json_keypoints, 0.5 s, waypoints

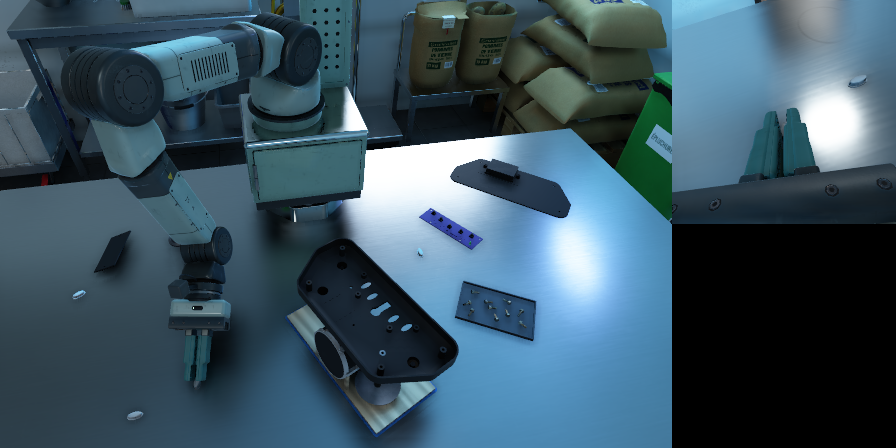R 457 -259 787, 86 -18 -48, -20 -98 0, 8. Camera 883 -114 1517, -70 16 -69, 20 98 2
{"arm": {"points": [354.3, -237.8, 844.7, 460.1, -245.0, 786.9, 454.4, -272.7, 786.9]}}

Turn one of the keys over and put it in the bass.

{"arm": {"points": [373.8, -250.8, 888.1, 448.8, -245.3, 793.7, 448.5, -270.7, 795.4]}}
